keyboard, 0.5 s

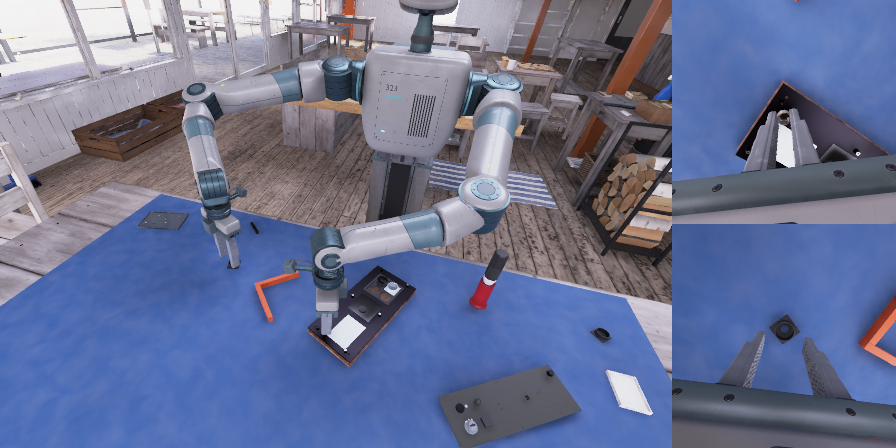R -298 685 709, 0 100 0, 73 0 -68, 55. L 6 690 481, 1 100 0, -2 0 100, 17. Base. Camera 726, 3 61 79, 100 -4 0

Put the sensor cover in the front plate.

R> f1 x10 L> x17
